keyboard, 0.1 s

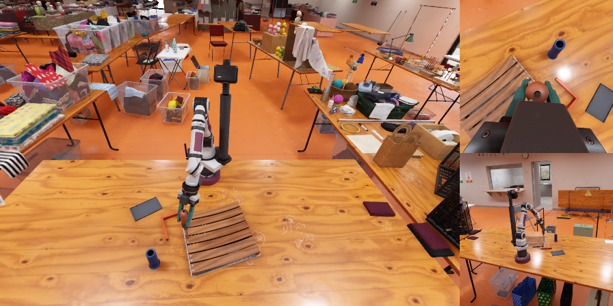R -158 792 524, -19 91 -37, -90 0 45, 34. Camera 979, 3 62 78, 100 -5 0

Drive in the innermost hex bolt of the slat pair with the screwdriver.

> x34
